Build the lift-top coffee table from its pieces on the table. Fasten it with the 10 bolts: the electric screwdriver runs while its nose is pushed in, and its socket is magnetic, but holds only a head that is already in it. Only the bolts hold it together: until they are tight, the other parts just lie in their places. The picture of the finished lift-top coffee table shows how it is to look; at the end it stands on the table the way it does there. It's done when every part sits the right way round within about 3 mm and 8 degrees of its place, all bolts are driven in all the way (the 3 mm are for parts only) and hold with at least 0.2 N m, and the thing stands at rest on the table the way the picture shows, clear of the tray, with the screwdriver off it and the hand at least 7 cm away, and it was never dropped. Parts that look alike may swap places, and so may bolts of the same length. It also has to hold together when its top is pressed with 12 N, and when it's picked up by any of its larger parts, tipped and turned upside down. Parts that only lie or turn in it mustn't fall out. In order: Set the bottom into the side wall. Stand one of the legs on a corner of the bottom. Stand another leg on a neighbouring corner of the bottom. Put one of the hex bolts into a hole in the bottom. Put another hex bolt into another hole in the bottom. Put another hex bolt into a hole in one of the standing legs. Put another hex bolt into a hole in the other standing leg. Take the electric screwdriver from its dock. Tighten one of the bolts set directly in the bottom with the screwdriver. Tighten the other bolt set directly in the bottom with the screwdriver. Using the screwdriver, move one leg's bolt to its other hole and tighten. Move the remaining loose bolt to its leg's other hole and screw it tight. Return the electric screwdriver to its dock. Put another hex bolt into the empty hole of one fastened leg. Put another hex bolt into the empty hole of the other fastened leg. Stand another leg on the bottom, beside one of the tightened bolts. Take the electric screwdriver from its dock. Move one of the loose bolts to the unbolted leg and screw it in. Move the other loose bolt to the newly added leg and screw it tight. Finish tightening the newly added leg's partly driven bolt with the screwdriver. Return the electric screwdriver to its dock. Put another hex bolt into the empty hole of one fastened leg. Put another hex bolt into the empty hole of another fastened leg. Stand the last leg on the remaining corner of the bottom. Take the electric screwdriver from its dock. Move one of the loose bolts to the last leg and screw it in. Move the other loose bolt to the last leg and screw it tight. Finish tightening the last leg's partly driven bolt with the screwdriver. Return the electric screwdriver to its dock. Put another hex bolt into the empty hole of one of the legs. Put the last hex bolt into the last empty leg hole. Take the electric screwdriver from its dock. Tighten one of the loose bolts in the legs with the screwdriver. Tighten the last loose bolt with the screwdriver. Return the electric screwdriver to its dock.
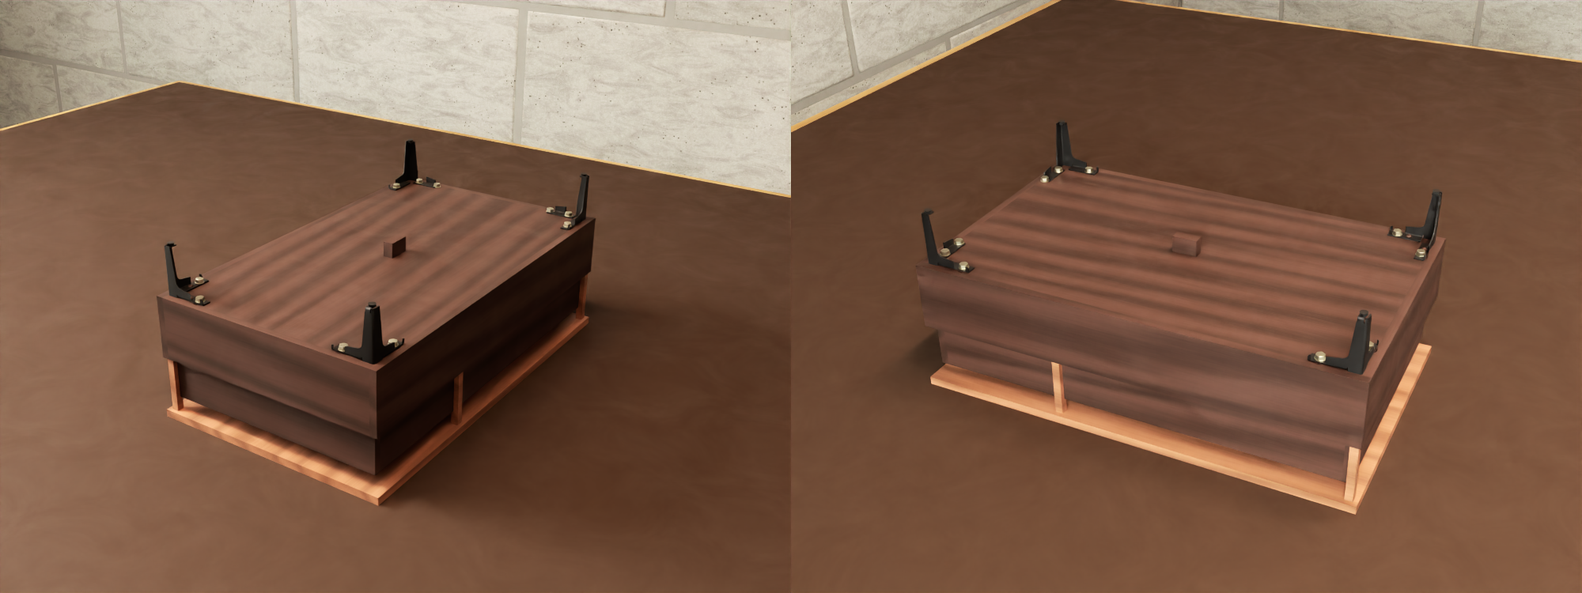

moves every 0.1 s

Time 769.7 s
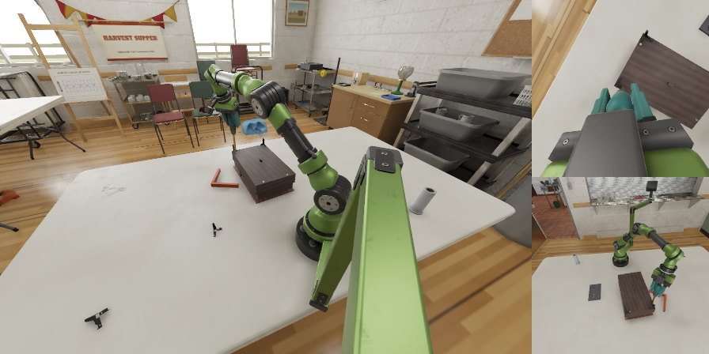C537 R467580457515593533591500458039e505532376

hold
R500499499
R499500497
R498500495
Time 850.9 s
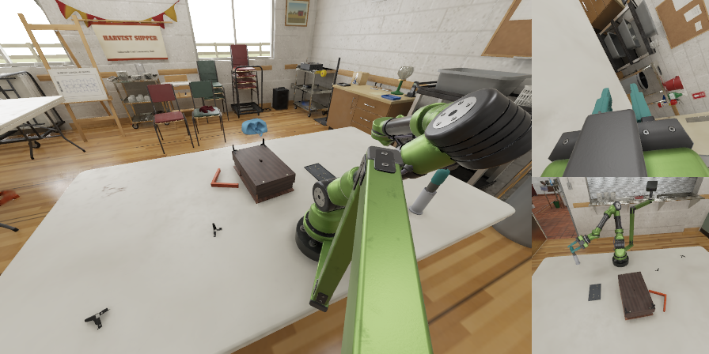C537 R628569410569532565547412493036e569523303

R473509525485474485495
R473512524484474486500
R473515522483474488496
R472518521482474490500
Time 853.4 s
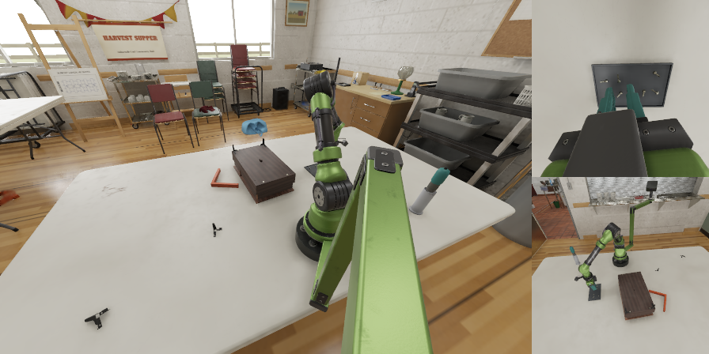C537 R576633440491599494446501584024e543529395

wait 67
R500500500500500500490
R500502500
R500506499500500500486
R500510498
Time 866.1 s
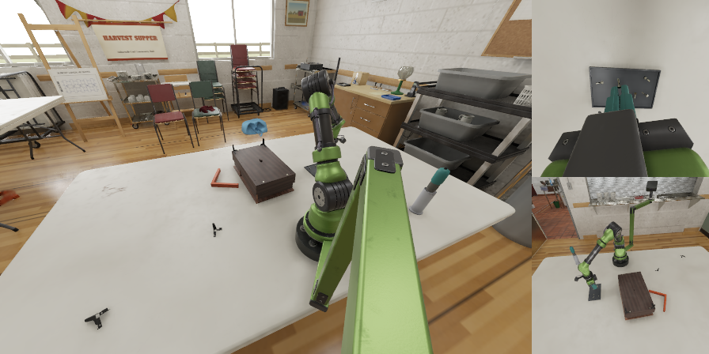C537 R572628442484599497437492577006e541527393

R466473522513475517500
R464475522516474517500e508494493
R463477521518475516500
R462479520520476514500e499497496
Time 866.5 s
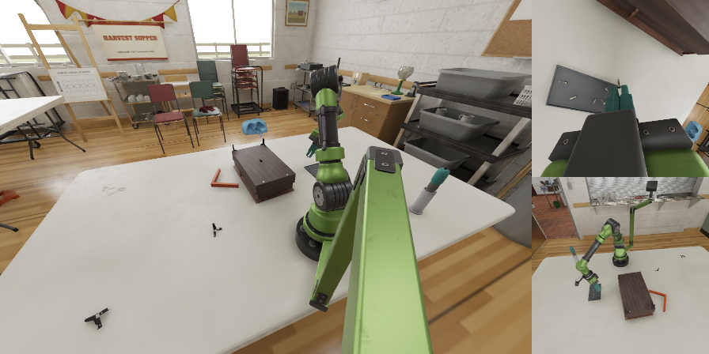C537 R556617451460591507419461544006e545524390

R463480518523478513500
R462482516525479511500
R463484516526480510500
R463485515527481508500
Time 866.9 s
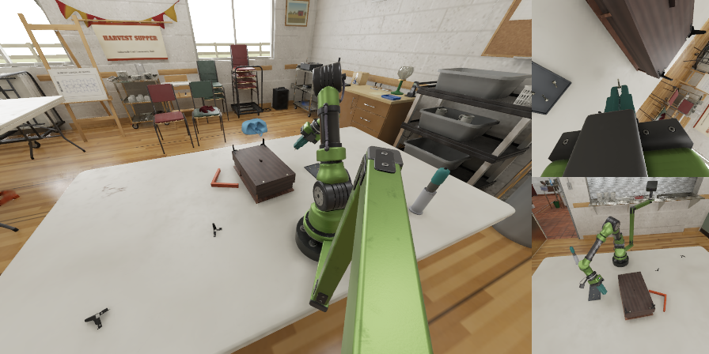C537 R542609458443580520419441505006e546522387

R464487514529482506500
R464488512531483504500
R463489510531485503500
R463490508532487502500
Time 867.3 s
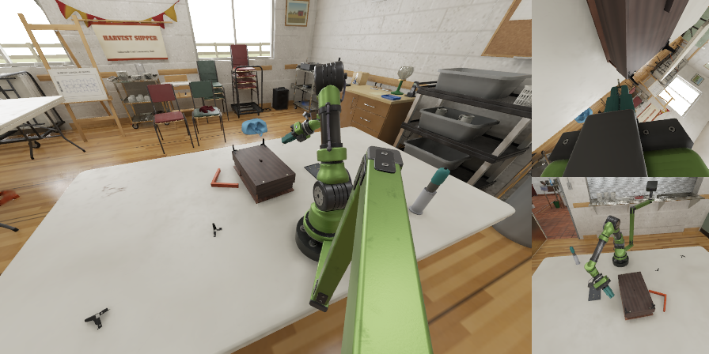C537 R524603464429560537430446454006e545521386

R464491506533488501500
R464492505533490499500
R463494505533491498500
R465497504532492497500e485506506
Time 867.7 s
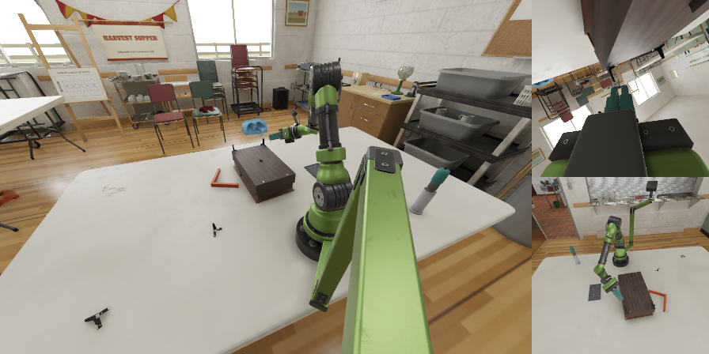C537 R508600467422540549440477424006e542522386

R469501502530494497500
R480511501520497498500
R492519500508499499500
R498515499
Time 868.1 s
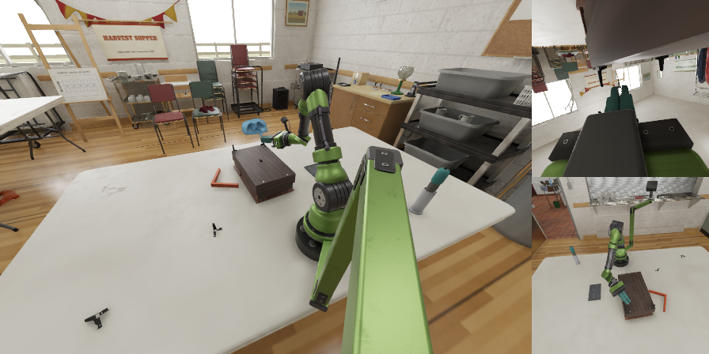C537 R499604467421527555444502417006e537526391

R500506500
hold
hold
R500500500
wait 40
R501501501
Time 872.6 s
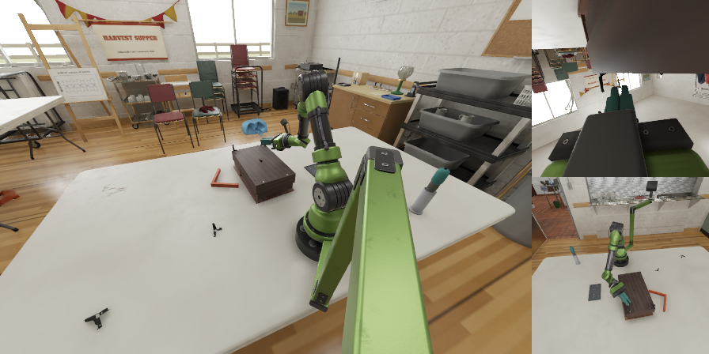C537 R499606467421527554444502417006e537527392

R505503507
R508506512501500501500
R508507511
R506506507
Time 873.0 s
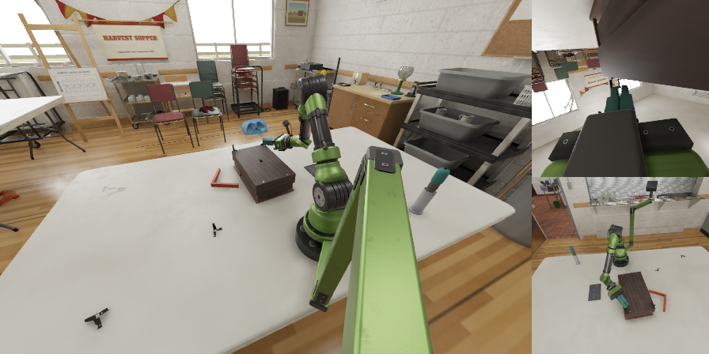C537 R502608471420526555444503417006e538530396

R503503504
hold
hold
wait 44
R500500500501500500500
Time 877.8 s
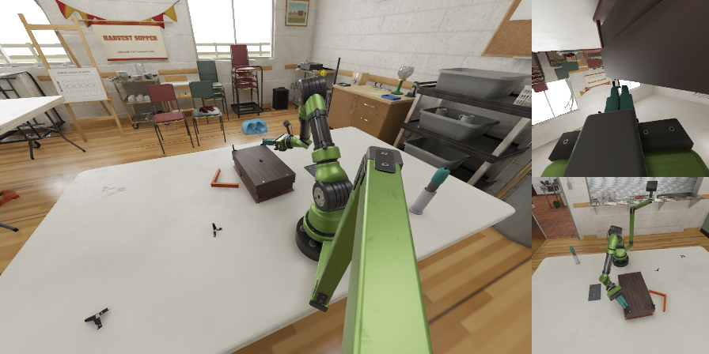C537 R503609472420526555444503417006e538531397

R500501500
R500503500
R500503500
R500503500
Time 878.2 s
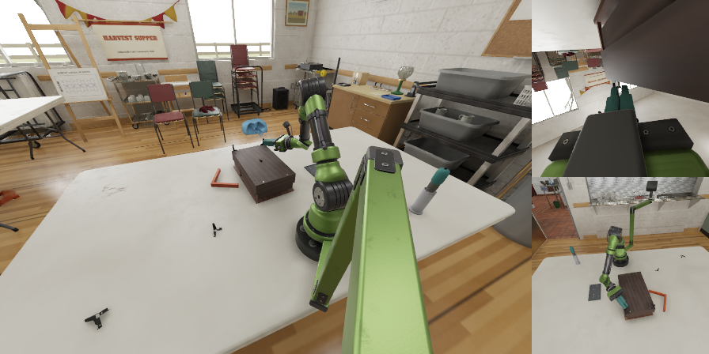C537 R503610472420525555444503417006e538531397

R500503500
R500503500
R500503500
R500503500
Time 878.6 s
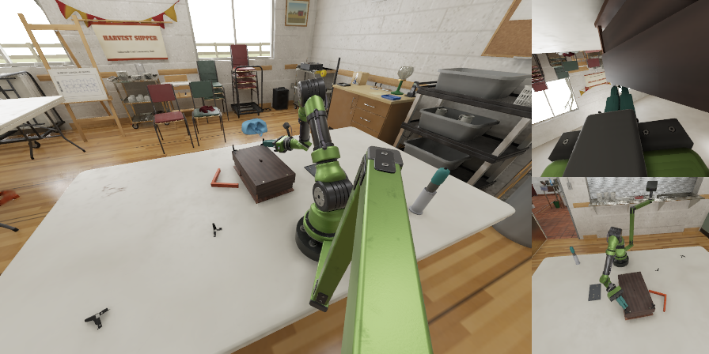C537 R503611472420525555444503417006e538532398

R500503500
R500502500
R500502500
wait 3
Re493502500
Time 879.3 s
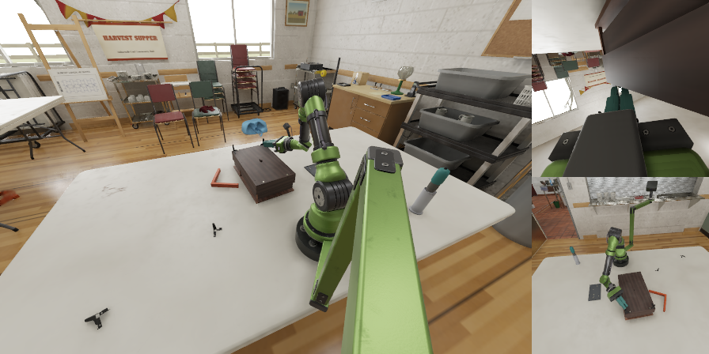C537 R503612472420525555444503417006e538533399

hold
hold
R500502500499500500514
R500502500499500500504
hold
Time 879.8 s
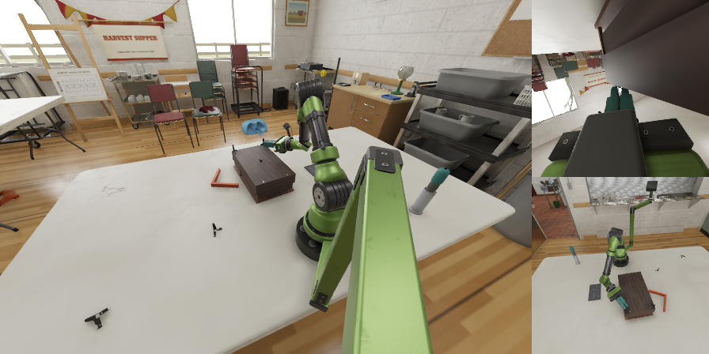C537 R503612472420525555444503417006e537533399

hold
hold
hold
hold
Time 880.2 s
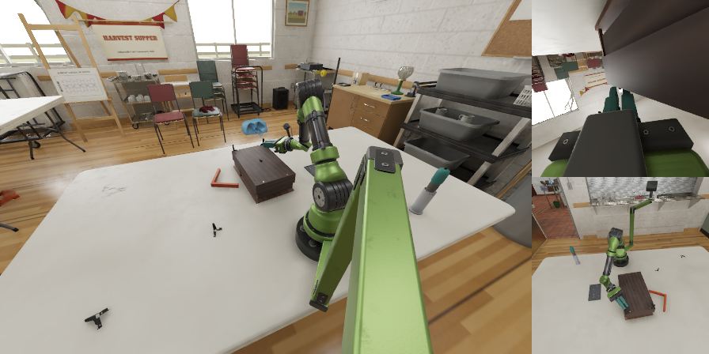C537 R503612472420525555444503417010e537533399

hold
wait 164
R501499499
R503496497
R506491496500500499500
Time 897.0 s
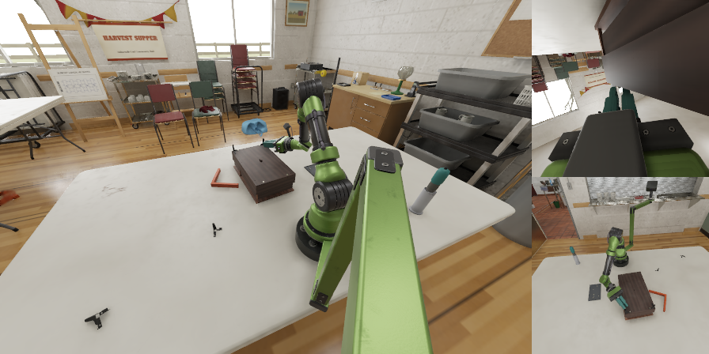C537 R503611471420525555444503417010e537532398

R505486496
R508484495498499496505
R520489491495497488500
R534496486492496481500
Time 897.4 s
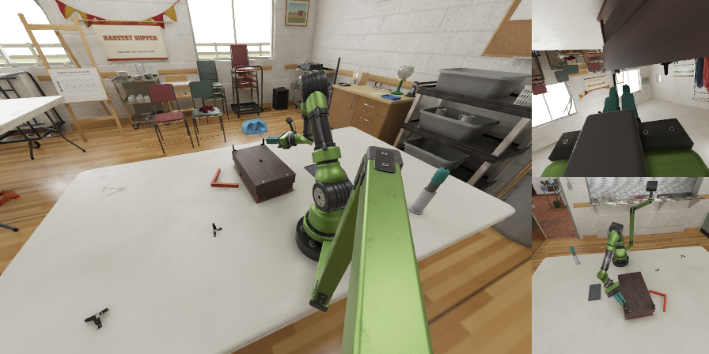C537 R508606469422534552446505416015e538526392

R543502482489495476500
R549506480488494473505
R552510479487494472500
R552512479487494472503
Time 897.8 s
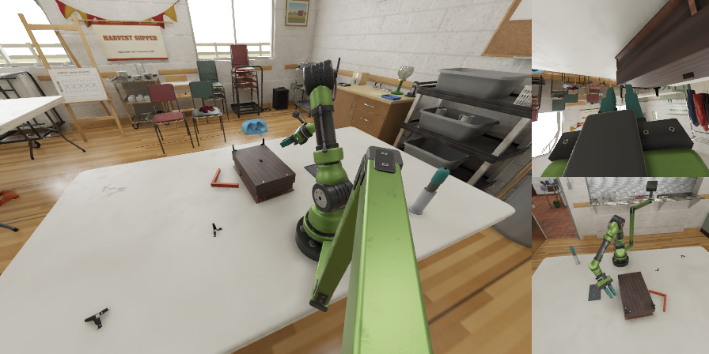C537 R529608460438569538455509411020e538521383

R552514480488494472500
R552517481488494472500
R551519480487494473500
R550521479487494474500
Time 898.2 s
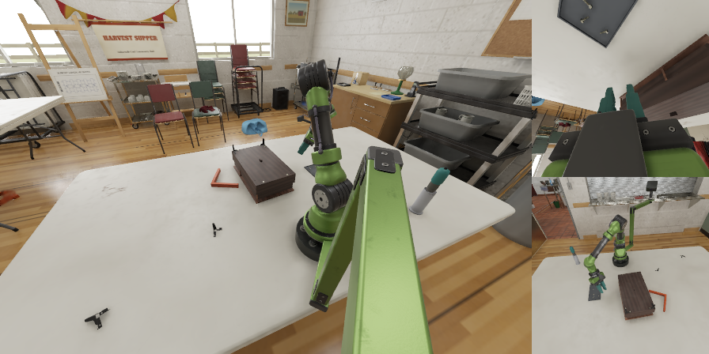C537 R551614451469593519467508406023e535521383

R550523478488494474500e479515514
R548525480489495475504
R543526483490495478500
R535526487492496482500
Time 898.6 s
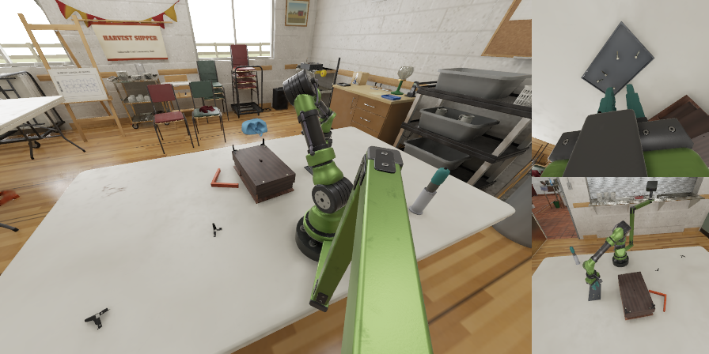C537 R569623444499600503475503403023e527529390

R520526493495498489500
R507523497498499496497
R501513499
hold
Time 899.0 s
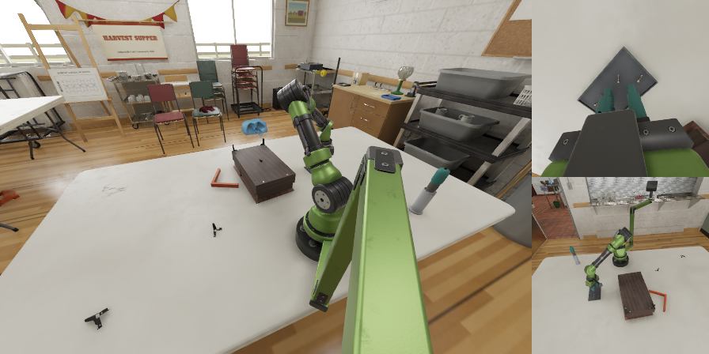C537 R576633441512599497478500402027e524534395

hold
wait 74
R500500500500500500495
R501502501500503500500
R501505501500506501489
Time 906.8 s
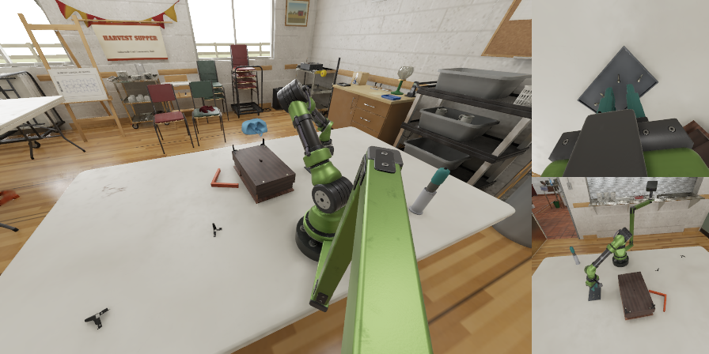C537 R576633441512599497476500403024e524535396

R501507501501507502500
R501508501501508502489
R501508501501508501500
R501508501501507501500
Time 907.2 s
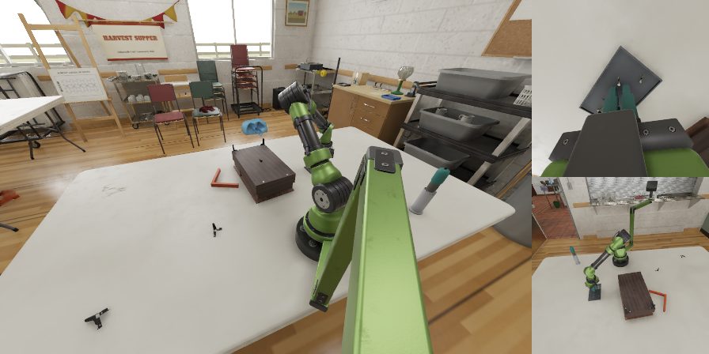C537 R577636442509600497466500406010e525537398

R501509500501505501500
R500508500
R500505500
R500502500
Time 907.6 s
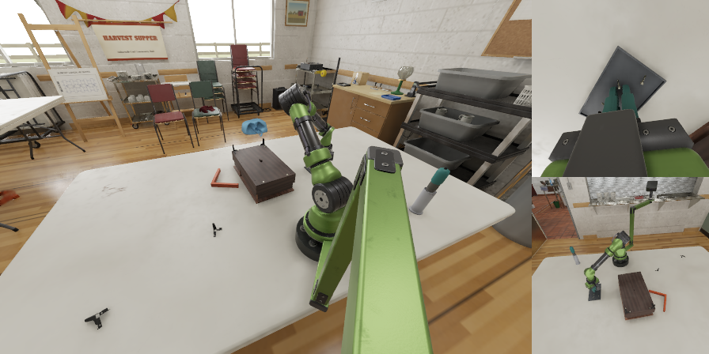C537 R577639442508600498461501408010e526538400

R500501500
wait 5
R500501500500500500490
hold
hold
hold
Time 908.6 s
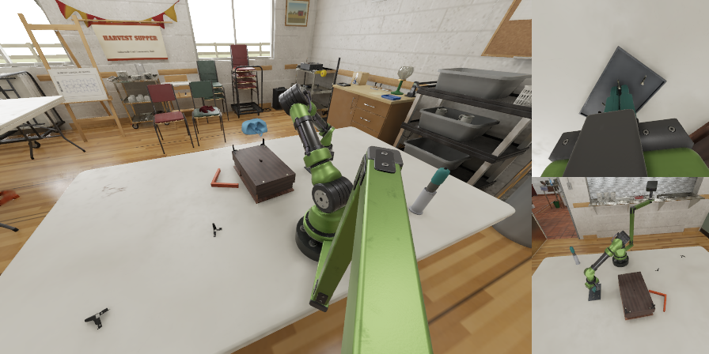C537 R577639442508600498461501408006e526538400

hold
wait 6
Re504498500
hold
hold
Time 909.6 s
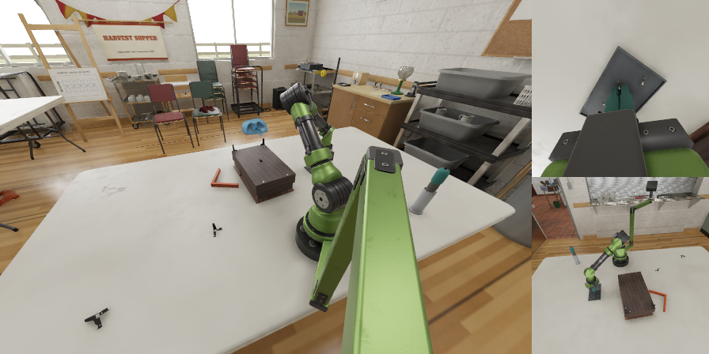C537 R577639442508600498461501408006e527537400

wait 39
R500498499
R501493499
R502492499
hold
